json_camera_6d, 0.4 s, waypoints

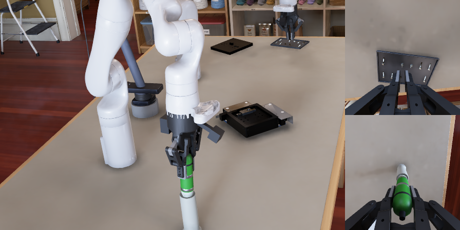R 31 117 1243, 5 91 42, -50 39 -77, 31. L 531 -365 2397, 18 83 53, -86 -13 50, 9. Camera 851, -12 -89 -44
{"right": {"position": [0.031, 0.117, 1.243], "rotation": [0.862, 0.170, -0.478, -0.505, 0.387, -0.772], "gripper": 0.031}, "left": {"position": [0.531, -0.365, 2.397], "rotation": [-0.483, 0.542, -0.688, -0.857, -0.132, 0.498], "gripper": 0.009}}

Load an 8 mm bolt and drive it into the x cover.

{"right": {"position": [0.032, 0.117, 1.244], "rotation": [0.862, 0.170, -0.478, -0.505, 0.388, -0.771], "gripper": 0.000}, "left": {"position": [0.517, -0.377, 2.404], "rotation": [-0.614, 0.516, -0.598, -0.766, -0.206, 0.609], "gripper": 0.010}}
